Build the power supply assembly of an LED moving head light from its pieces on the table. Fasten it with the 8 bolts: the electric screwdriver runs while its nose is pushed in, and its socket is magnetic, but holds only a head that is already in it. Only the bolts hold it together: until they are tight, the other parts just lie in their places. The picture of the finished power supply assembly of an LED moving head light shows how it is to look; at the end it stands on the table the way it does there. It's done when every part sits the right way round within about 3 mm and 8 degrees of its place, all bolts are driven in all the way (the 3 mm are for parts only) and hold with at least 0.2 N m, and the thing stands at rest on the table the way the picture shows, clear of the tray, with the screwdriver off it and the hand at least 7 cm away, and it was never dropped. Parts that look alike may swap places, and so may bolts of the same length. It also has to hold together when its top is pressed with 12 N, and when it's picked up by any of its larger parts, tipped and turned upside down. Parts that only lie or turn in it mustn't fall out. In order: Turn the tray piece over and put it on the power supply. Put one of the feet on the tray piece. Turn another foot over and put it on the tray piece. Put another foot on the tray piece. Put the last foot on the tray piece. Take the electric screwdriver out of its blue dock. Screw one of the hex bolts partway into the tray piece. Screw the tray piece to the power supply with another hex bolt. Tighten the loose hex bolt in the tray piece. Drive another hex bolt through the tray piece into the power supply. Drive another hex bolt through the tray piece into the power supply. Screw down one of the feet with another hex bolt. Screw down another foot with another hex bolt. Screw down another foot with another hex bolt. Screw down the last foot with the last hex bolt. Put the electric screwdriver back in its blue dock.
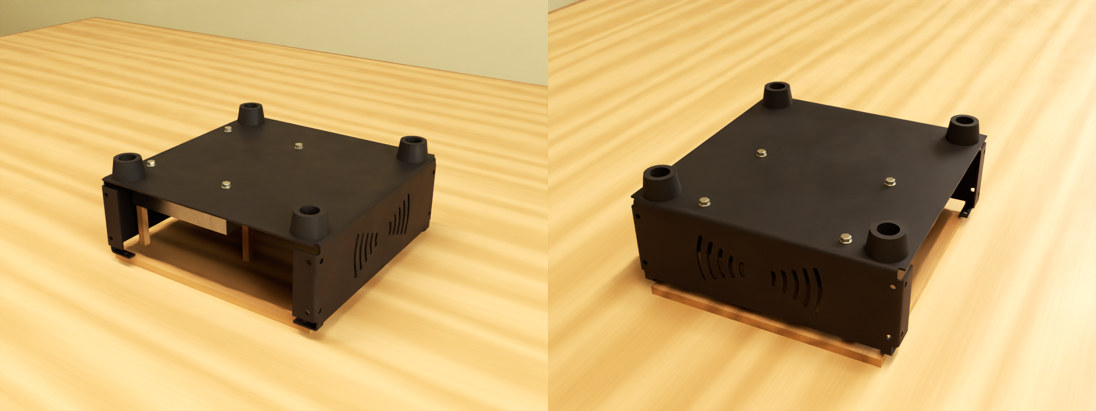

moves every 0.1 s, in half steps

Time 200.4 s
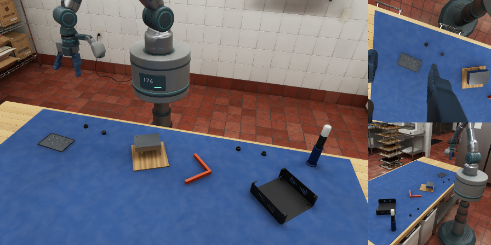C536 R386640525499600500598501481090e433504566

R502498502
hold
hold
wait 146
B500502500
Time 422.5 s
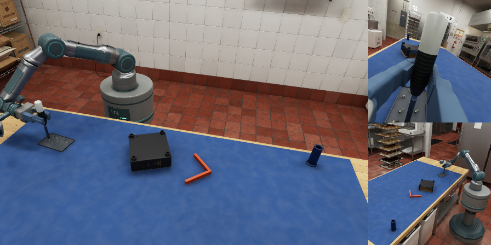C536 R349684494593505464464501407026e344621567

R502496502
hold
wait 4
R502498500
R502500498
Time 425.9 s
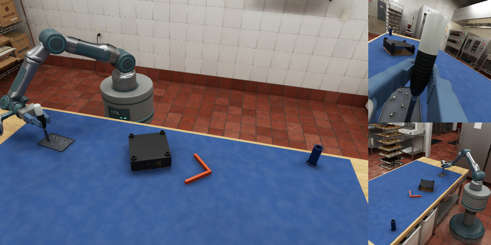C536 R348686489581506442442501419026e346616569

R492498479498538500500
R490498481500536500500
R494498483500530500500
R495498487500524502500
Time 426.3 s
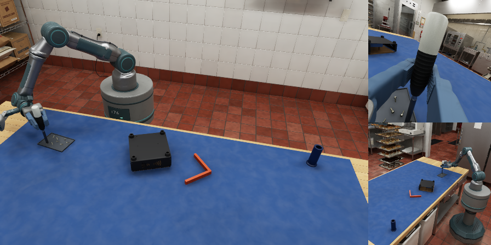C536 R346686485566505425425501434026e348609572

hold
hold
R502496502498500500500
hold
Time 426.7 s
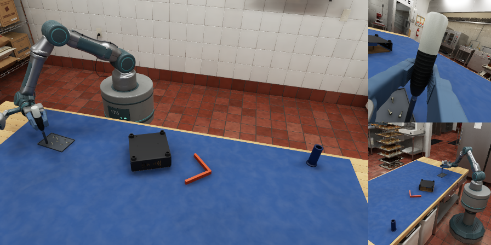C536 R346686484562506422422500438026e349607573

hold
R502498500500500500500
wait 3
R502488502
R502478502
R511476507497492508500
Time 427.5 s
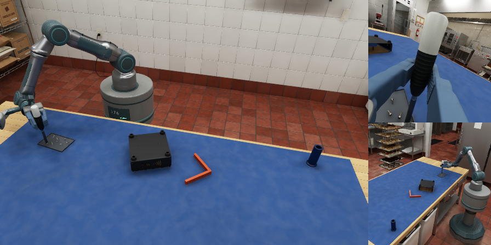C536 R346685484562506422422500438026e350606573

R527486513492482517500
R540496520489472527500
R550500527487464533500
R549504535484460537500
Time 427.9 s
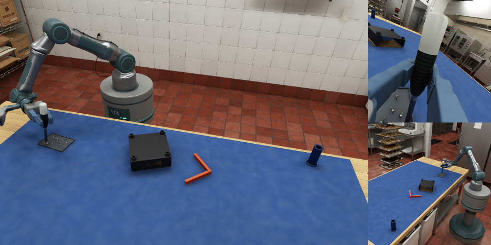C536 R353684488574513434436482425026e352604573

R544508539484458537500
R538512544484456535500
R535514548483456532500
R529516551483454530500
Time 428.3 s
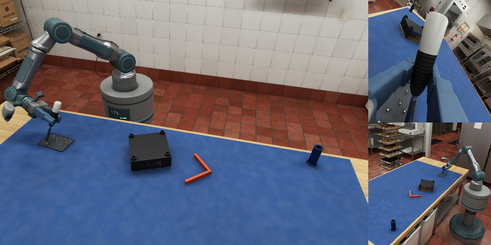C536 R361687497586527457470459414026e354603572

R523520553483454530500
R515522552483454528500
R509522553483452526500
R503522553485450527500
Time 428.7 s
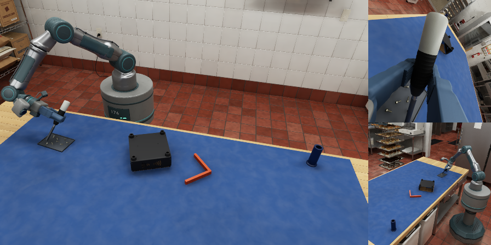C536 R364692508589542483510446416026e357603570

R495522550485450525500
R489520547486452521500
R486518543488456519500
R489518531492466515500
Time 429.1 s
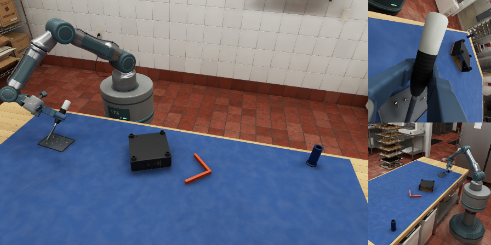C536 R362697517583556508546442432026e359603568

R492518517495480510500
R497512508498490504500
hold
hold
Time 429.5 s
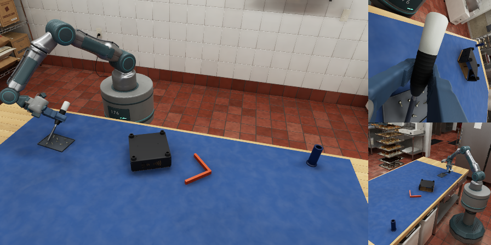C536 R360700520579559515555443439026e359604566

hold
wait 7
R502498500
R500500500502498500500
R498500500
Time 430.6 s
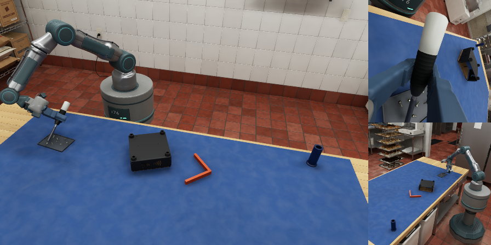C536 R360700519579559516555443439026e359604566

R496500498500496500500
R498500498
R500502500500498500500
R502502502
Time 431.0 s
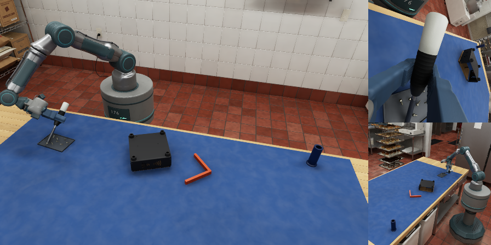C536 R360701519579559517556443440026e358606565

R502500502
R502500500
R502496502
hold
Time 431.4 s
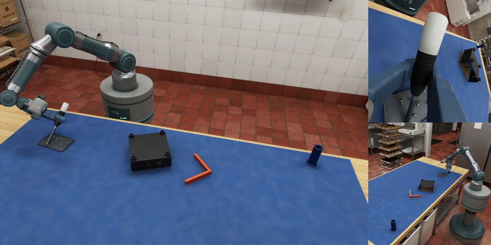C536 R359702519579559517556443440026e358606565

hold
R502496500
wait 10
R502498504500498502500
R500500504
